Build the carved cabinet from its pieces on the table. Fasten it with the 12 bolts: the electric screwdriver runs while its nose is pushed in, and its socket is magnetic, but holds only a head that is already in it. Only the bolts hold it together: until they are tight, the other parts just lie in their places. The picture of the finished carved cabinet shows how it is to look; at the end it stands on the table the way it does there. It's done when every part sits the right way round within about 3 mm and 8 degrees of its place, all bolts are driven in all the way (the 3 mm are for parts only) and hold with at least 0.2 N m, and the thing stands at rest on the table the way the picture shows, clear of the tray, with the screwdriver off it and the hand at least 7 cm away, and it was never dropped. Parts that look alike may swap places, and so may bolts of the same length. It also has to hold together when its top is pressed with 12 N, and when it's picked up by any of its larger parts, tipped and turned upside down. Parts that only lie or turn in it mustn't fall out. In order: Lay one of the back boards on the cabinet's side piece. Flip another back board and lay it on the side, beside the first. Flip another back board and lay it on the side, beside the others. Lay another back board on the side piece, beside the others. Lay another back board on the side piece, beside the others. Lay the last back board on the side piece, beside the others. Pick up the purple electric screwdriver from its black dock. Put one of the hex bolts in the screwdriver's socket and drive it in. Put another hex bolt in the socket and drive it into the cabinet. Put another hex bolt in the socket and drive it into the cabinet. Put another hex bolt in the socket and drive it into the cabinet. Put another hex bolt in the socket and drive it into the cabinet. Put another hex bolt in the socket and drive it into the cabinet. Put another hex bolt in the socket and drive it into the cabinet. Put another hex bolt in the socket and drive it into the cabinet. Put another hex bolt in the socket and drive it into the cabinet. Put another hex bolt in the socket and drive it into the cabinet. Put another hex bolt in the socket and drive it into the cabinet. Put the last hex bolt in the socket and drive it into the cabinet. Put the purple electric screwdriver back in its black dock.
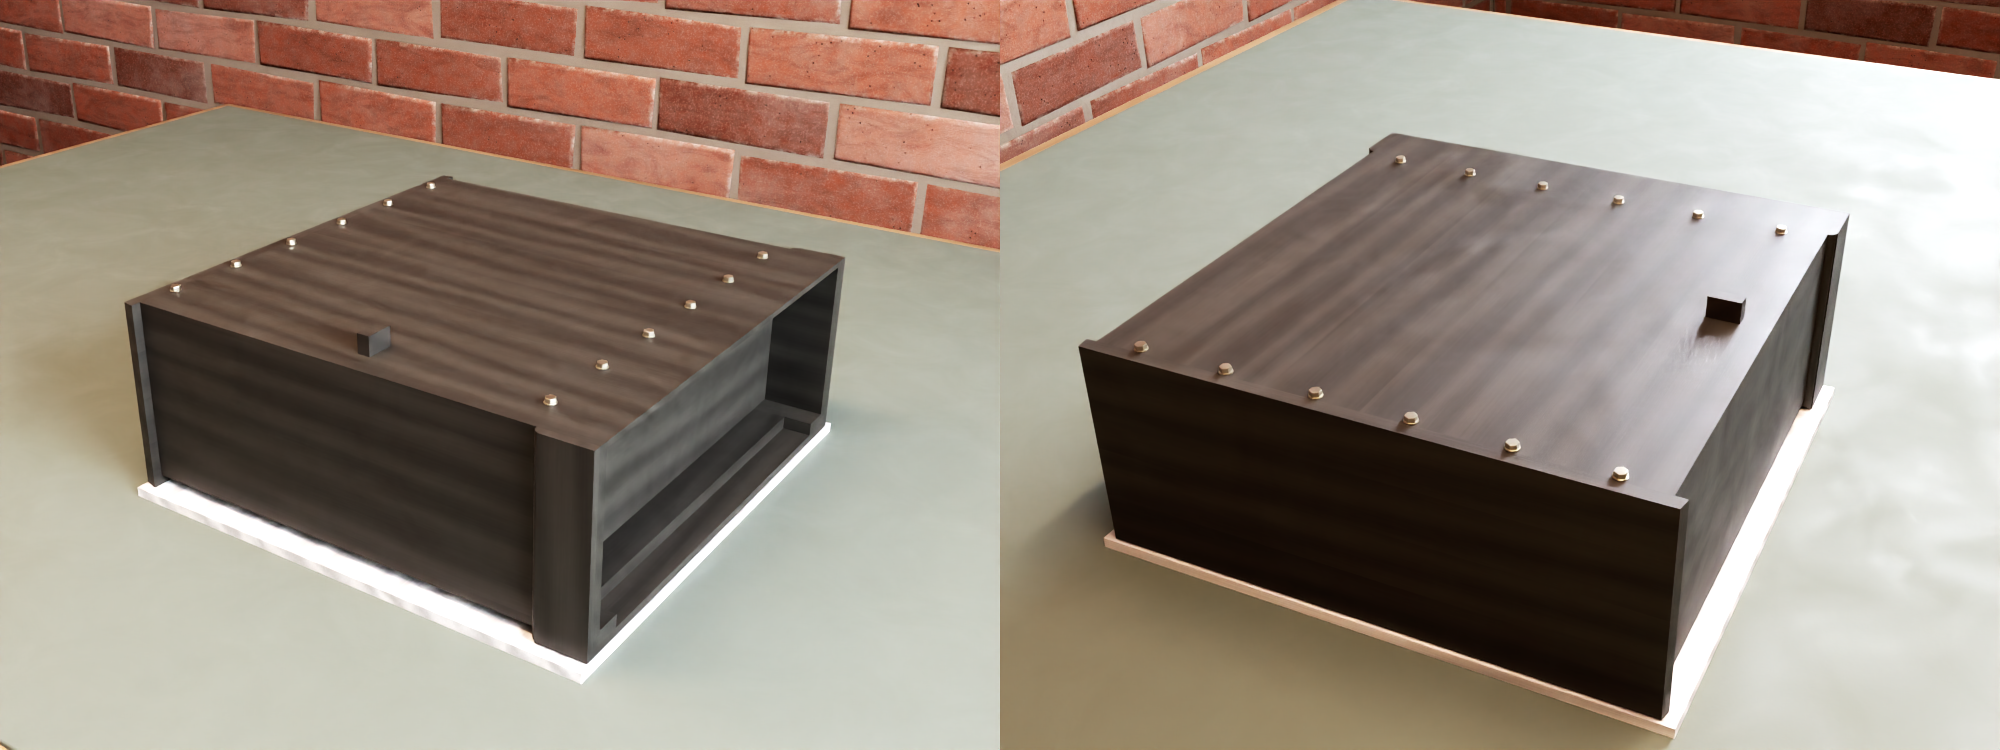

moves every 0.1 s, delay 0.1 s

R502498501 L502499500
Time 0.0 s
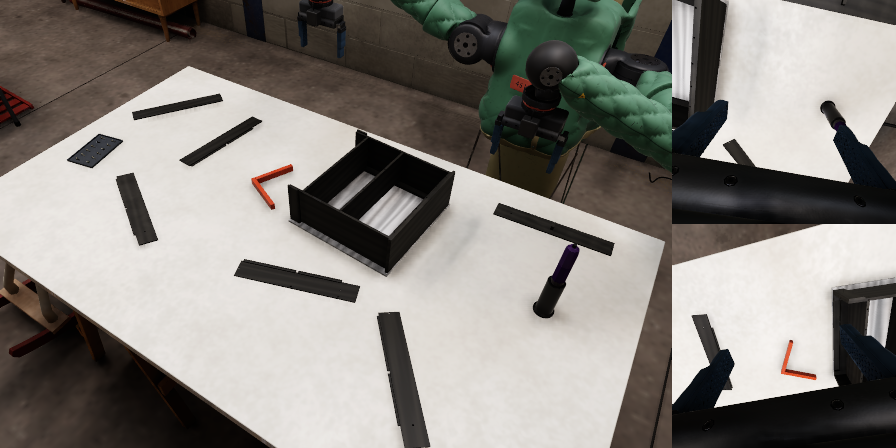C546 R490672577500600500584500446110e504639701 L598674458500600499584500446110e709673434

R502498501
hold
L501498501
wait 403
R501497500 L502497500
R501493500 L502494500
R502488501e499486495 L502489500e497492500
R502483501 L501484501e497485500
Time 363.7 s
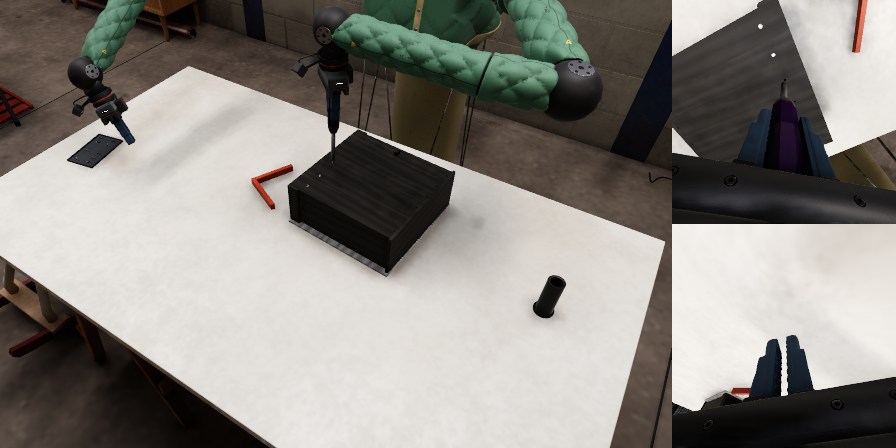C546 R347731552537590479480530593007e377632670 L498680511500600500475500597027e616635466

R462507508515526503500
R464508508513525504500
R463510508513526504500
R464512508510520504500
R464514507506514503500
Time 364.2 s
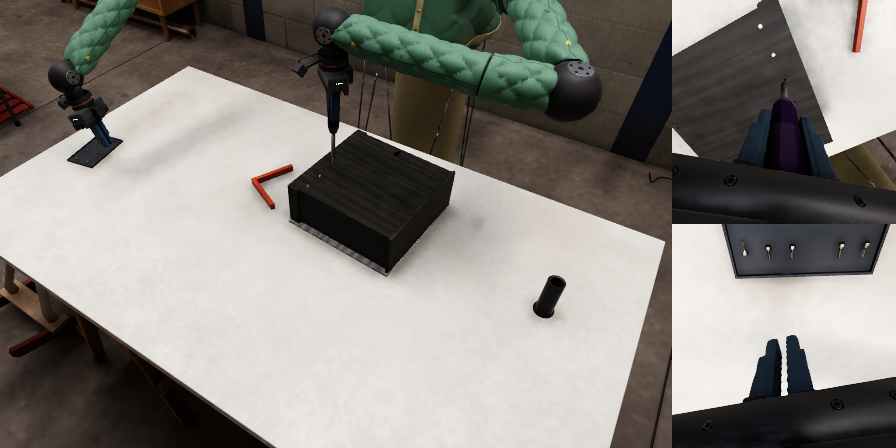C546 R327736556526596488524505597007e377631661 L498680511500600500475500597027e616635466

R471516507503508502500
R480516505
R491511502
hold
R502498501
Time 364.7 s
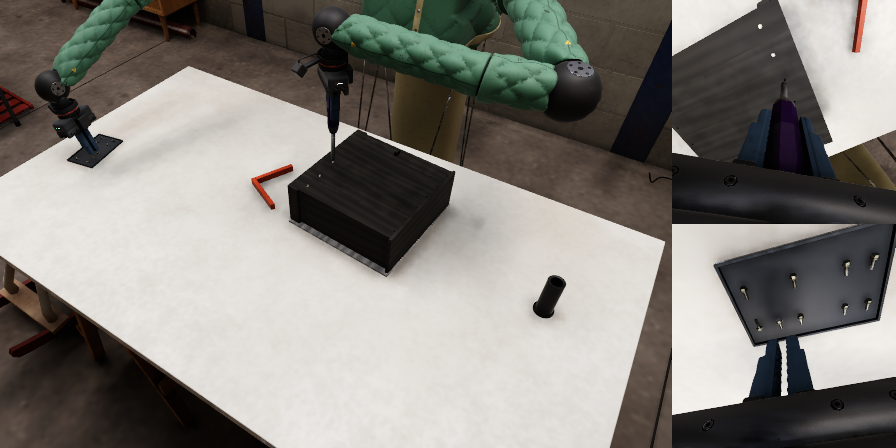C546 R313744558523597491537500593007e378637652 L497680511500600500475500597027e616635466

hold
hold
hold
hold
hold
hold
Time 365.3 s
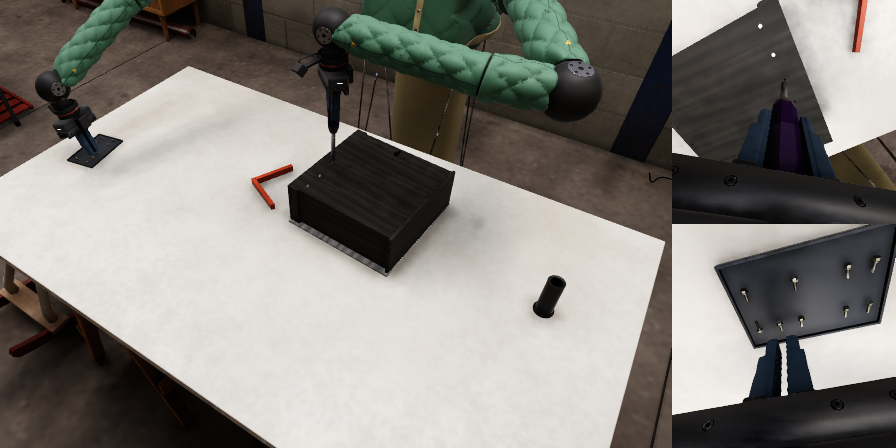C546 R313745558522597491537501593007e378638652 L498680511500600500475500597027e616635466

hold
hold
hold
hold
hold
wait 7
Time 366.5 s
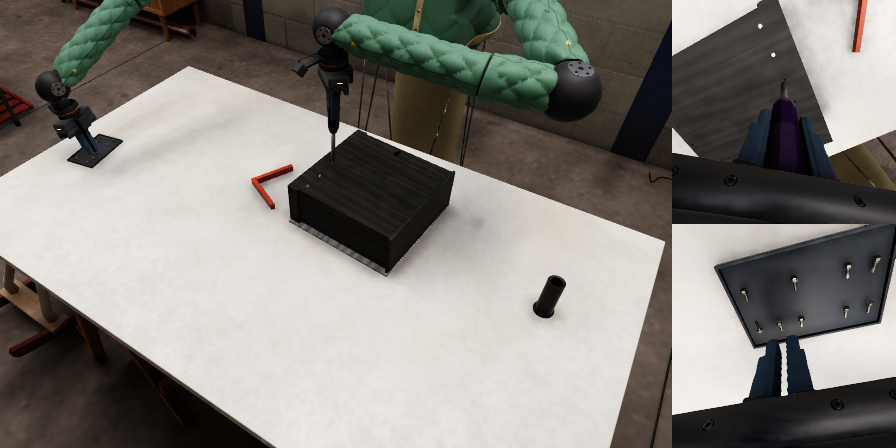C546 R314744558522597491537501593007e378637652 L498680511500600500475500597027e616635466

hold
R501498501
R501500500499501497500 L500501500
R502503499498502494500 L499503500
R502505499497503493500 L499503500
R502505499497503494500 L500501499
R502506501 L502499500
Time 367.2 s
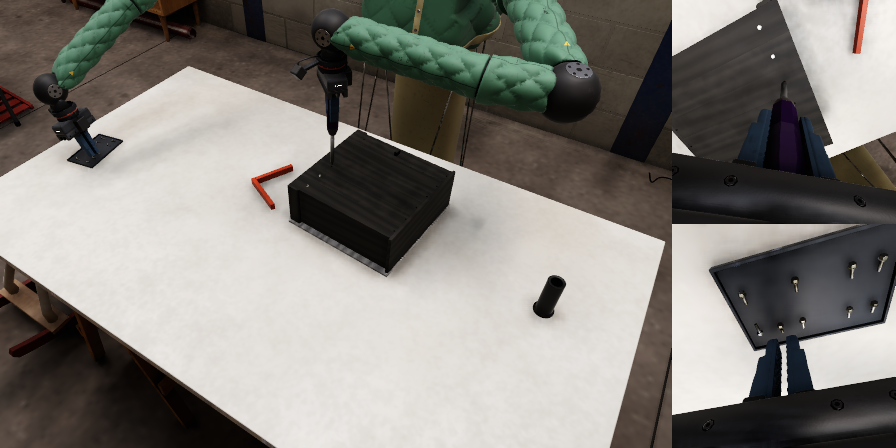C546 R314746558528595488539500592007e379641650 L497681511500600500475500597027e615636467

R502506501
R502503500 L502498501
R502501500
R502500501
R502500501
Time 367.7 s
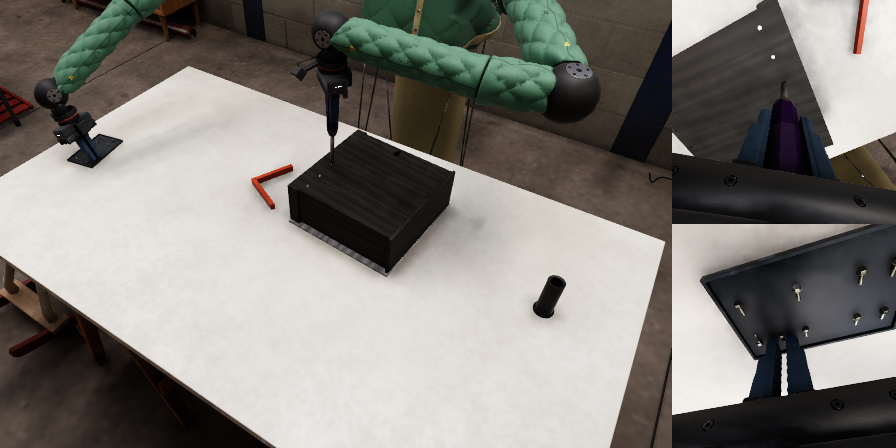C546 R314750558531594486541500591007e380644648 L497682510500600500475500597027e615636467

hold
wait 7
R502499501500500500492 L501499501
L501501501
L500502502
hold
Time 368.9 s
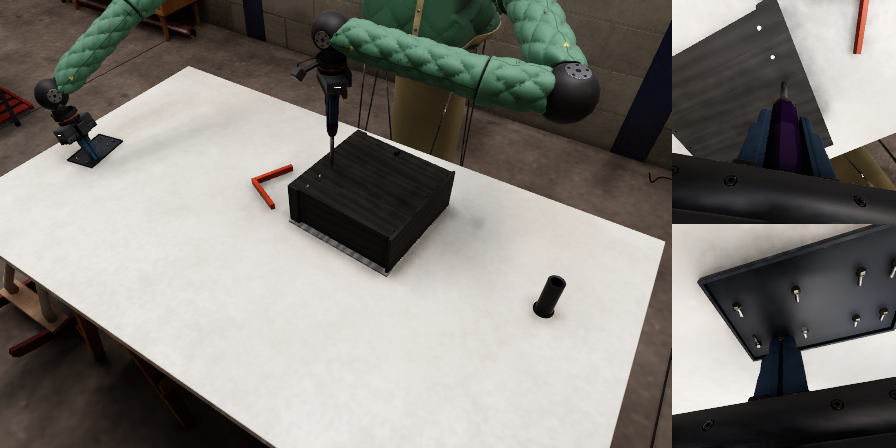C546 R314750558531594486541500591002e380644648 L497682510500600500475500597027e615636467

L501499500
hold
L502499500
L502499500
hold
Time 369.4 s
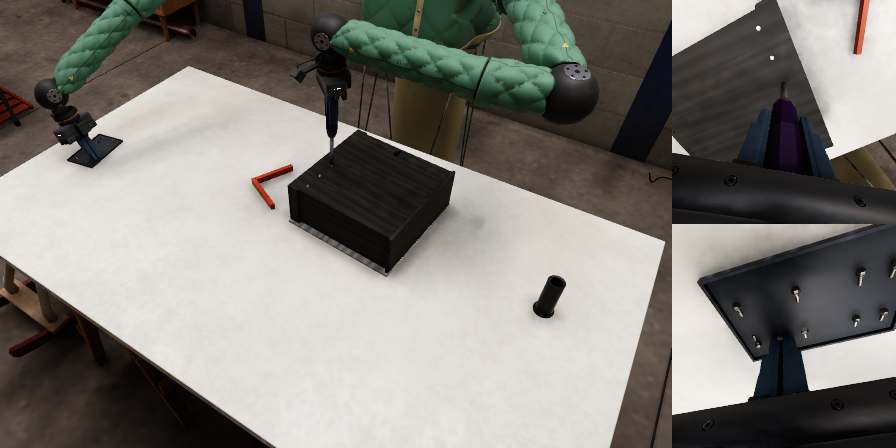C546 R314750558531594486541500591002e380644648 L497683511500600500475500597027e615637467

hold
hold
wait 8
R505495500
R511489499e501497493 L502500501
R519482497499497500500 L502502501
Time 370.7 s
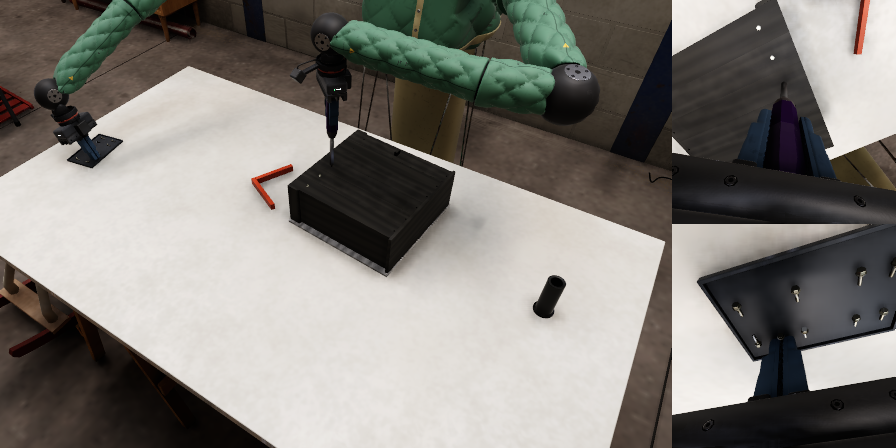C546 R314750558531594486541500591002e380644648 L497683510500600500475500597027e615637467

R528478495496491500500 L502503501
R536480494493485500500 L502504501
R540481492489480499500 L501504501
R542484491488477499500 L501504500
R543485492486476499500 L501504500
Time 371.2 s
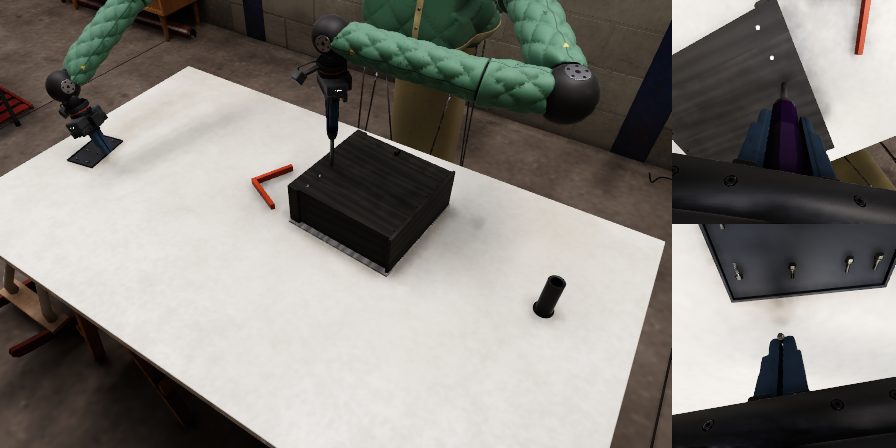C546 R328741555533593483523509597002e378637659 L497685511500600500475500597027e615637467

R544486491485475499500 L501504500
R543487491485475500500
R544488489485476501500e500504503
R544489489484476501500 L502503500
R544488489483476501500
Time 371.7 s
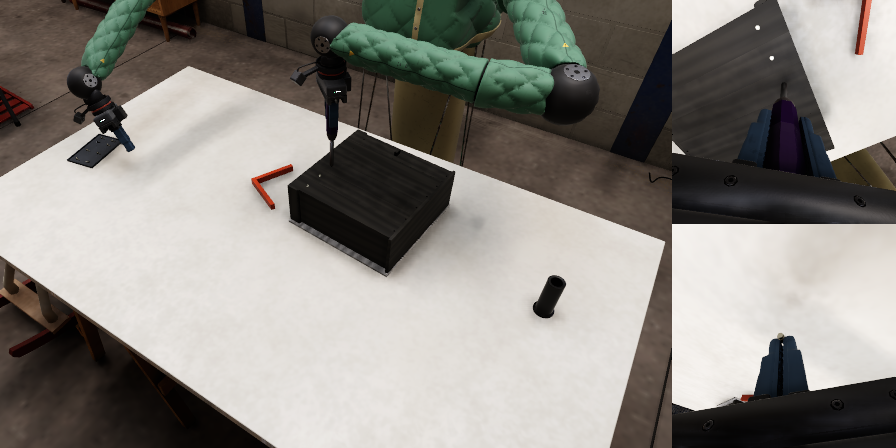C546 R348736550541588478485531594002e377636669 L497685511500600500475500597027e615638467

R544488492483476501500
R543486492483477501500 L501504501
R543487491483478502500
R544488492482479503500
R546488493481479503500e501506502
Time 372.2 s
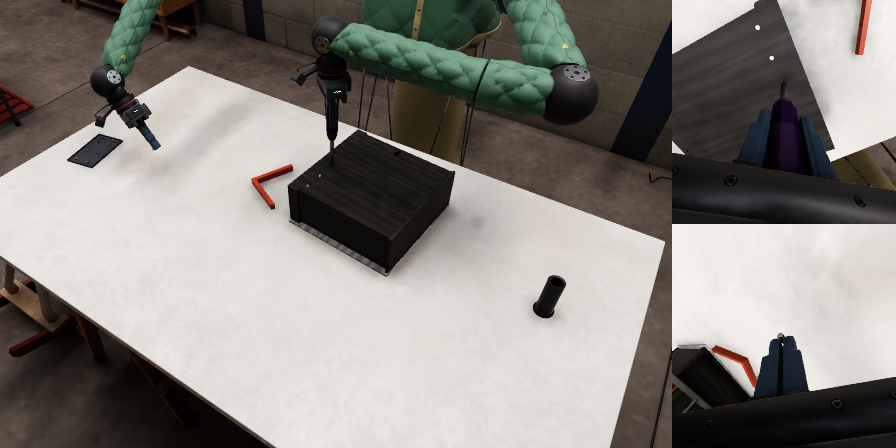C546 R372730545550582471446556563002e378638675 L497685511500600500475500597027e615638467

R545489494482479503500
R545489492481479503500
R544491491480479504500
R543491491480480504500
R545490491480480504500
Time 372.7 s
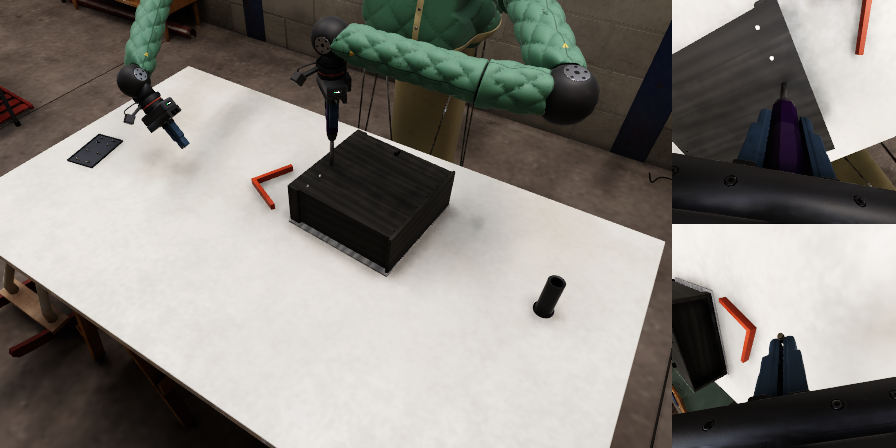C546 R394725540557574465426565518002e378641678 L497685511500600500475500597027e615638467

R544488491480481504500 L502504501
R545487491479481505500e501510493
R546488491478481506500
R547490491478482506500 L502504500
R545490492478483505500
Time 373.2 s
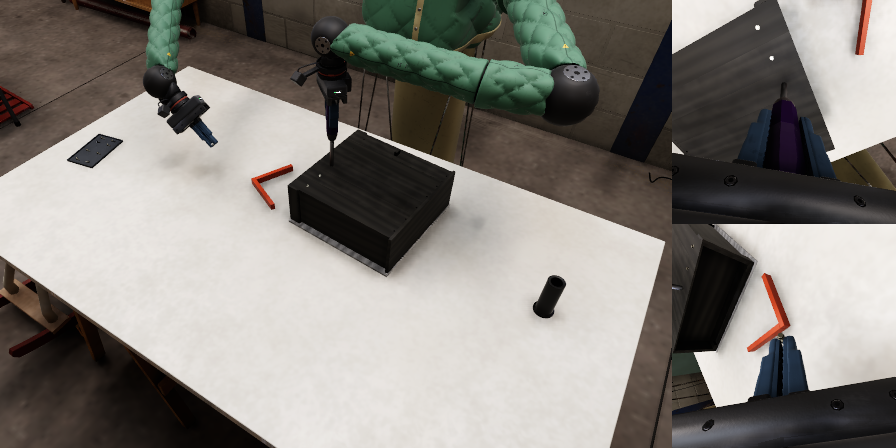C546 R417720536563566460423555468002e379645678 L497686511500600500475500597027e615638467

R545490492477483506500
R545489491477483506500 L501504501
R544489490478485506500e503515487
R543490491478486506500
R541491492479487506500 L502504500
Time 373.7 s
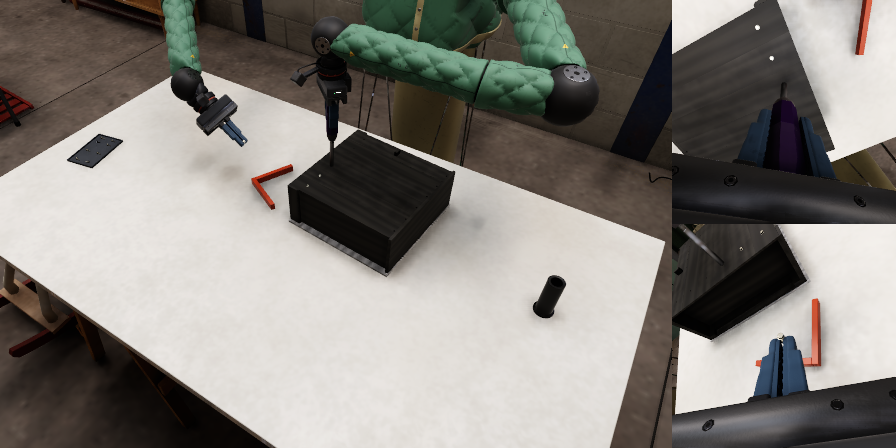C546 R439716531569557455433527430002e380652676 L497686511500600500475500597027e615638467

R536494493483489505500
R531494494488493504500
R526495495493496503500
R517496497
R508497498499499500500 L501504501
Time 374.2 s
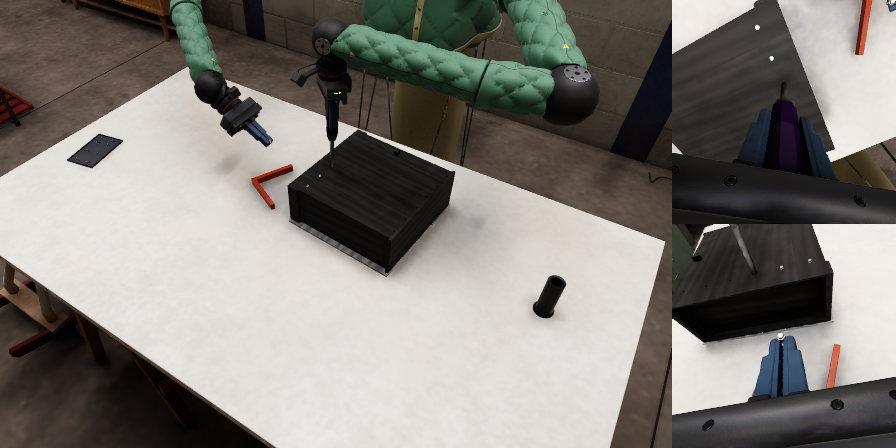C546 R456713527572551453445501417002e382658672 L497686511500600500475500597027e615638467

R503498500
hold
hold
hold
hold
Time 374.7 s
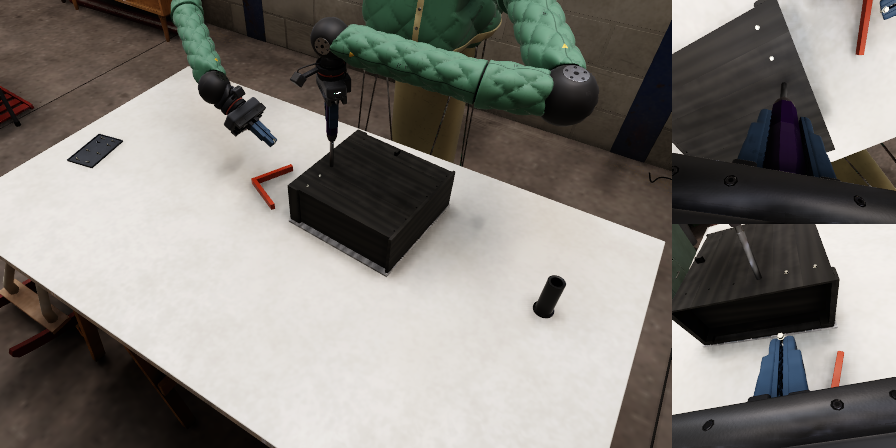C546 R458713527573550453446500416002e382659671 L497686511500600500474500597027e615638467

hold
hold
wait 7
L502500500
L502494501
L500488501
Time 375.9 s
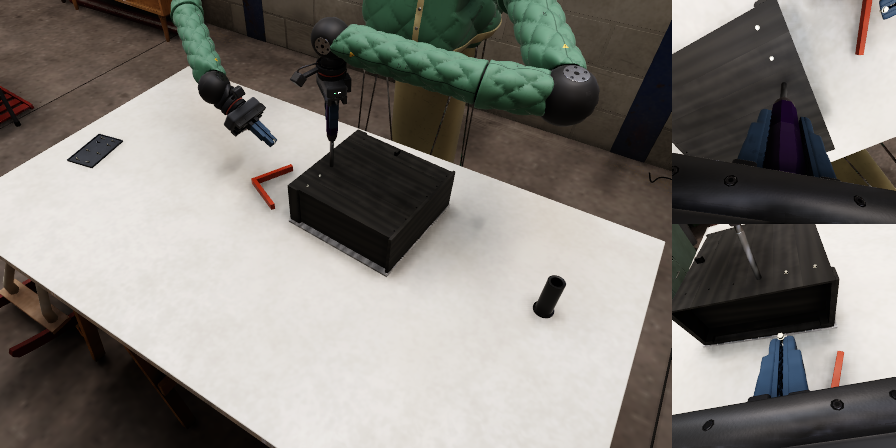C546 R457713527573550453446500416002e382659671 L497685511500600500475500597027e615638467

L498482502
L491475505
L481472511
L470472516
L463474517e453488502
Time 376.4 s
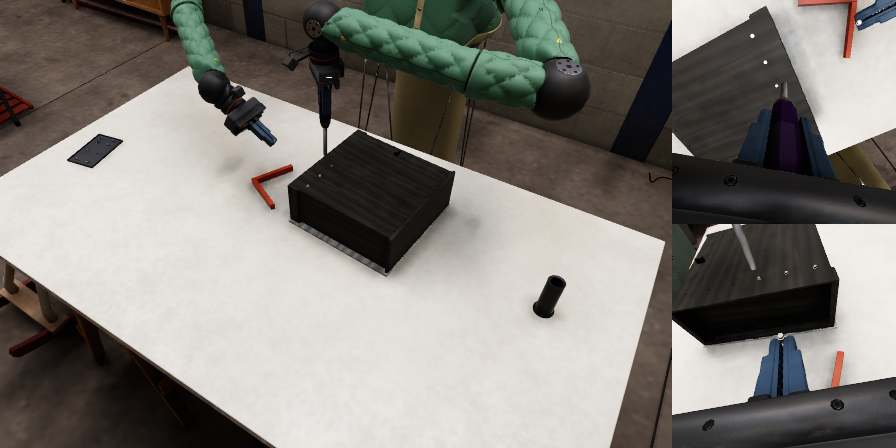C546 R458713527573550453446500416002e382658671 L491676513500600500475500597027e609634466

Re500501493 L459479517
L457483518
L457488519
L459497518
L467503515
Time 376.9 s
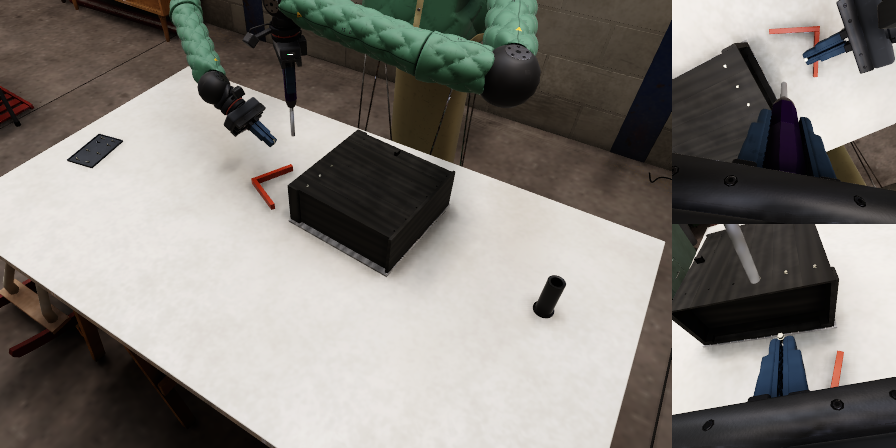C546 R457713526573550453446500416002e382658670 L469668522501600500474500597027e585628469

L479509510
L492510505
L499505502
hold
hold
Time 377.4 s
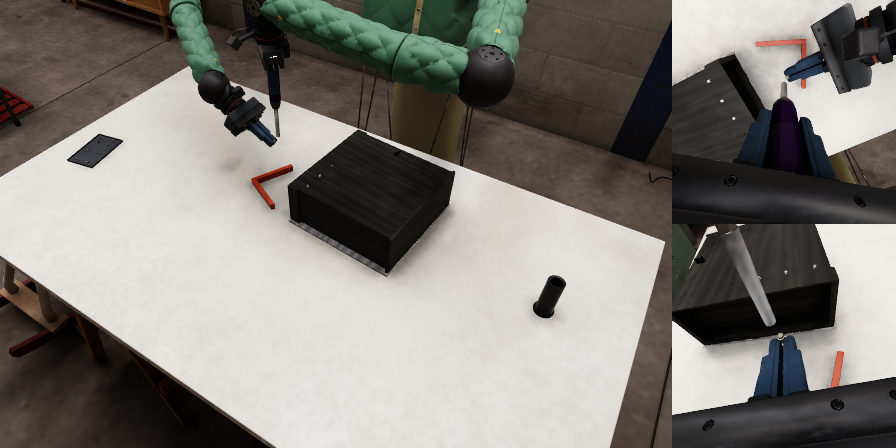C546 R458713526573550453446500416002e382658670 L461672526500600500475500597027e574630472

hold
hold
hold
hold
hold
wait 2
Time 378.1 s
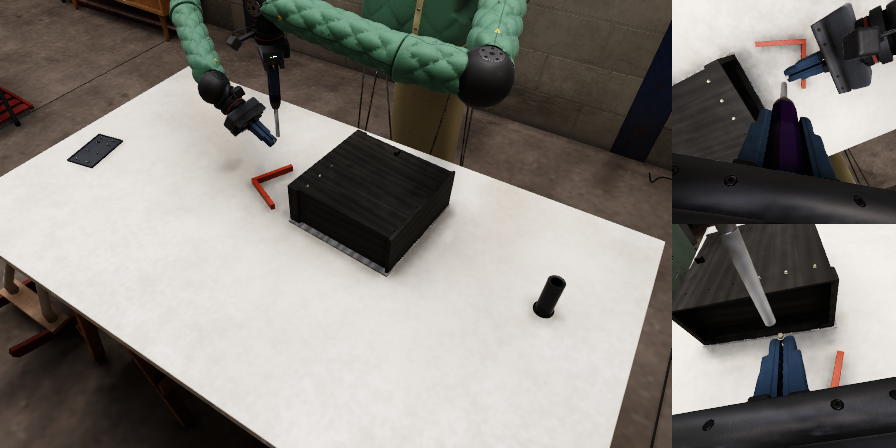C546 R457713527573550453446500416002e382658670 L461672526500600500475500597027e574630472

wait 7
L501498501
L498499501
L494501501
L494502500
L496502500
L499501500
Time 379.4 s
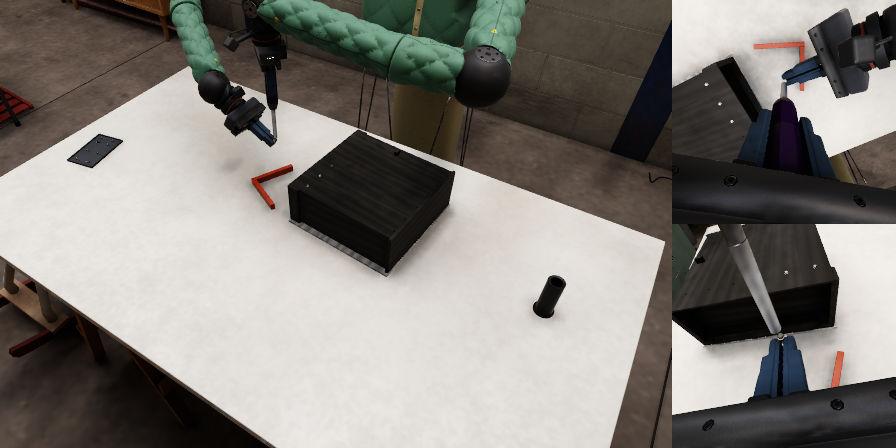C546 R457713527573550453446500416002e382658670 L459673526500600500475500597027e572631473

L501500501
L501499502
L501500502
hold
hold
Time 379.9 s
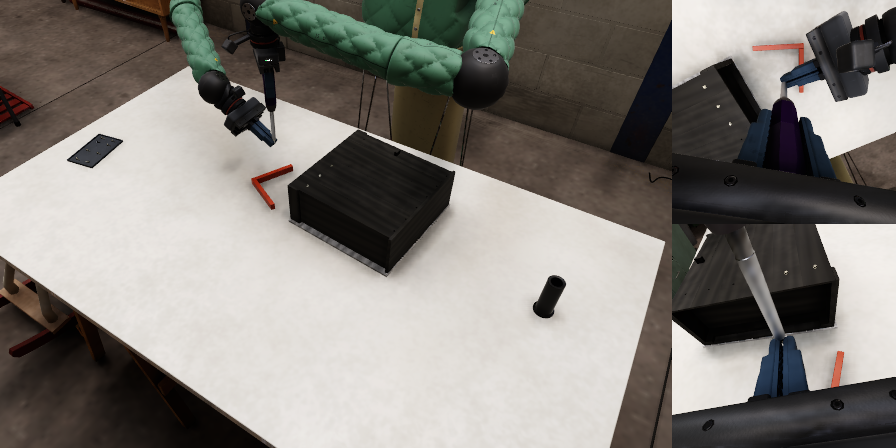C546 R458713527573550453446500416002e382658670 L458674526500600500475500597027e572632473

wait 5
L502498500
L502497500
hold
hold
L502498500500493500500
L502498500500483500500
L502498500500476500500
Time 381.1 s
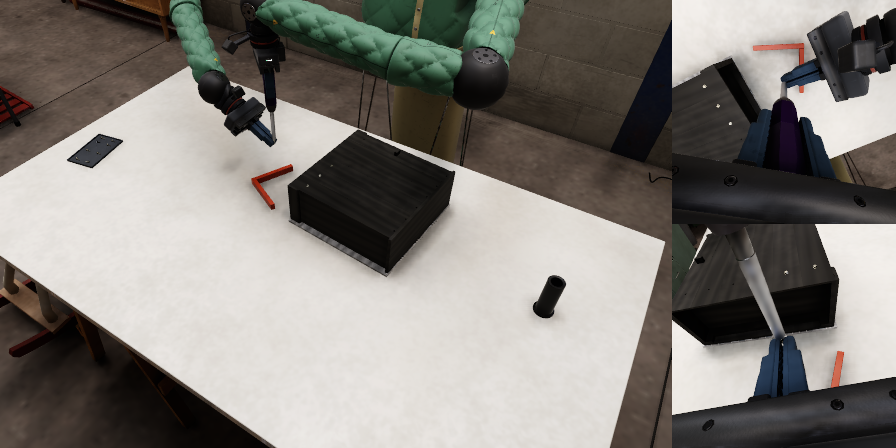C546 R457713527573550453446500416002e382658670 L458674526500600500472500596027e572632473

L502498500500472500500e497502501
L502498500500470500500
L502498501500470500500
L502498501500471500500
L501498501500471500500
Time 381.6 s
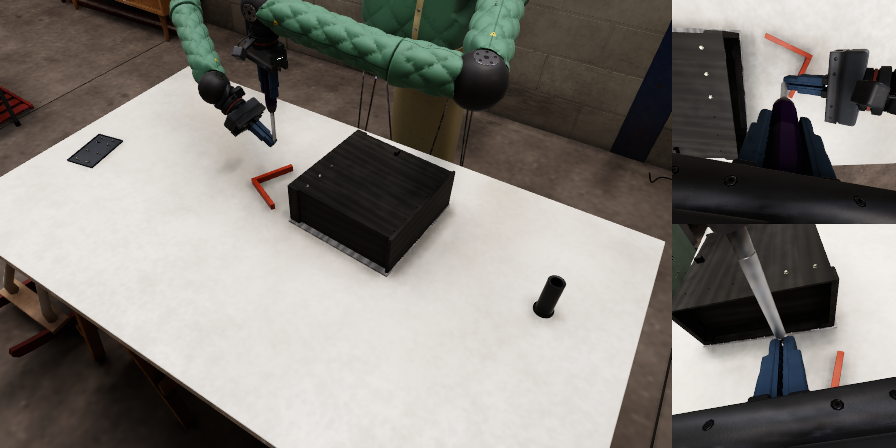C546 R457713527573550453446500416002e382658670 L458674526500600501430500572027e572633473

L501498501500471500500
L501498501500471500500
L501498500500472500500e497503501
L501499500500474500500
L501498500499482500500
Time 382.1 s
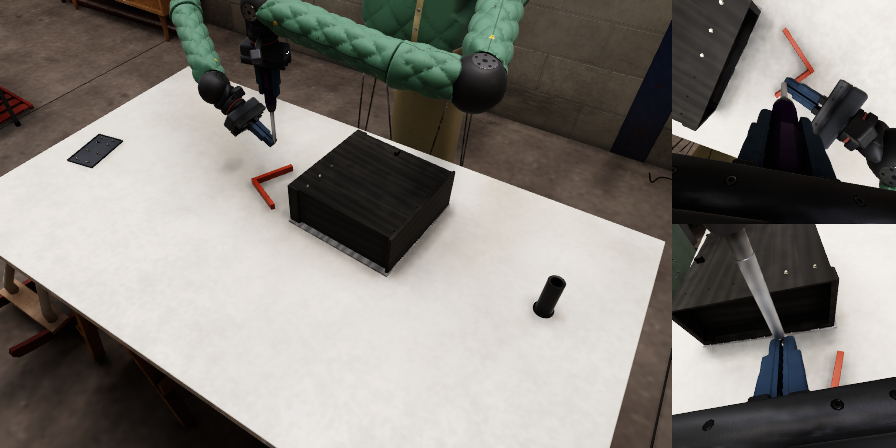C546 R457713527573550453446500416002e382658670 L458674526500600501404500528027e572634473

hold
L502498501
hold
L502498500500500500500
hold
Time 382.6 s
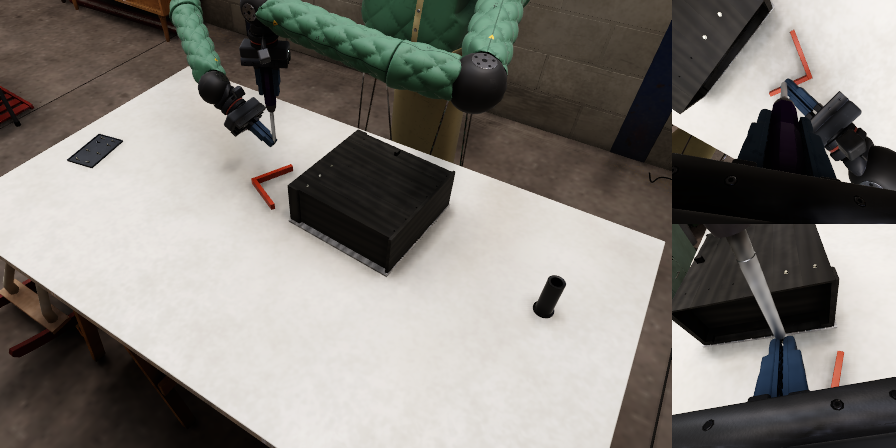C546 R458713527573550453446500416002e382658670 L458674526500600500401499512027e572634473

hold
hold
L503497500
hold
L502499500
L501500501500505500500
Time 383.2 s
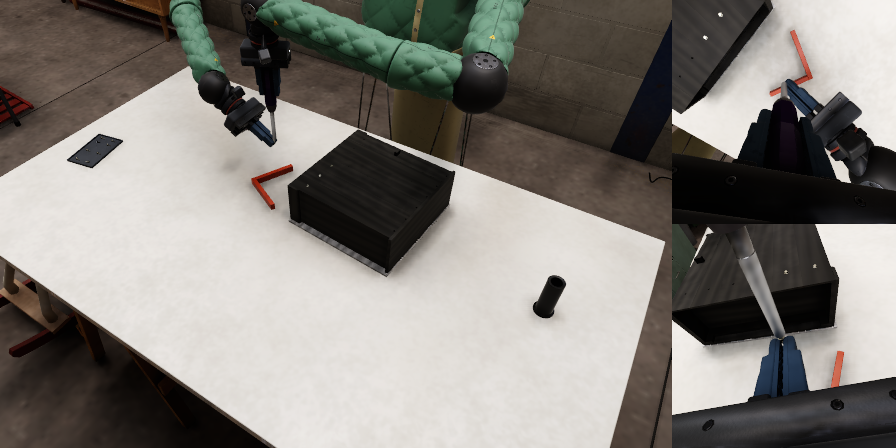C546 R457713526573550453446500416002e382658670 L458674526500600501401500512027e572634473

L501500501500515500500
L501499501500523500500
L502499501500527500500
L502498501500529500500
L502498501500529500500e498498501
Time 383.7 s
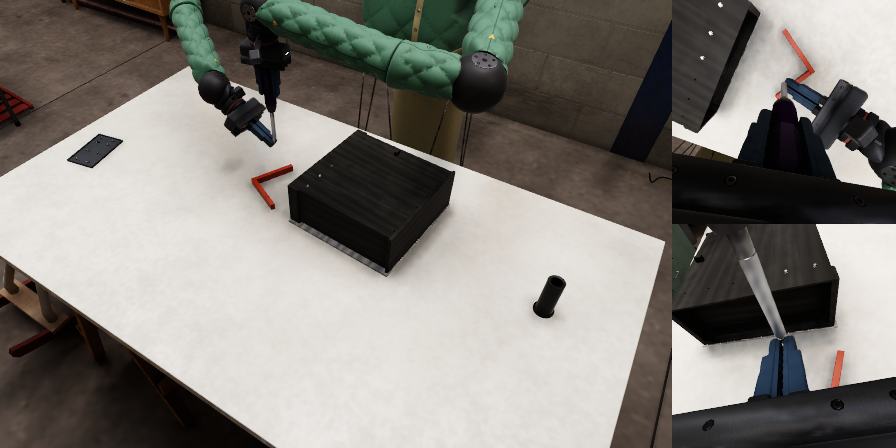C546 R457713527573550453446500416002e382658670 L458675526500600500408500539027e572634473

L501498501500529500500
L501498501500529500500
L502500501501529500500
L501498500501529500500
L502498499500529500500
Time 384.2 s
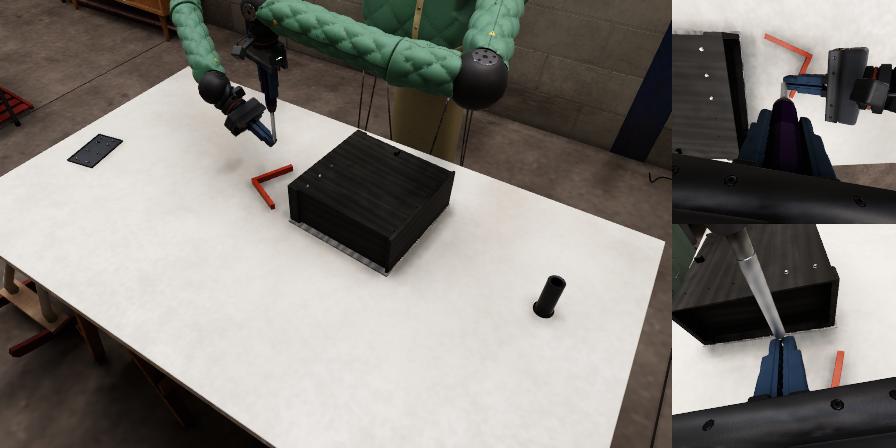C546 R458713527573550453446500416002e382657670 L458674526500600500440500580027e572632473

L502498500500527500500
L502498500500520500500
L502498500500510500500
hold
hold
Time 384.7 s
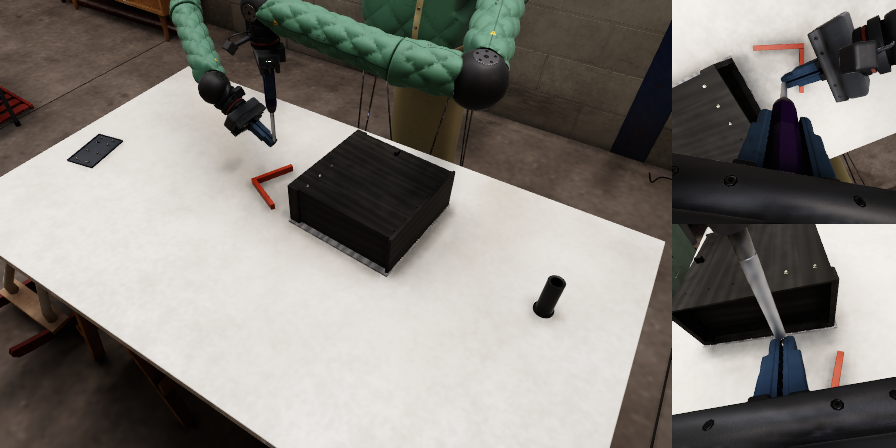C546 R458713526573550453446500416002e382657670 L458674526500600501474499597027e572632473

hold
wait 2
L502498501499496500500
L502498500499488500500e496500501
L502499500500479499500
L502499500500473499500
